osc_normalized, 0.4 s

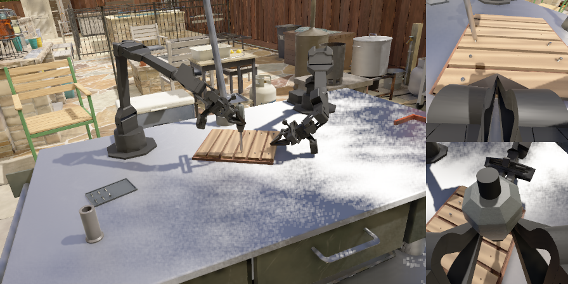R 370 -89 145, 11 70 -71, 99 -16 0, 31. L 395 30 38, -49 -65 -57, -80 60 0, 0. Camera 1384 -551 574, -86 29 -41, 35 93 -8

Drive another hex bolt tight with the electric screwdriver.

[0.001, 0.003, 0.000, -0.003, -0.005, 0.003, 0.20, 0.000, 0.000, 0.000, 0.000, 0.000, 0.000, 1.00]
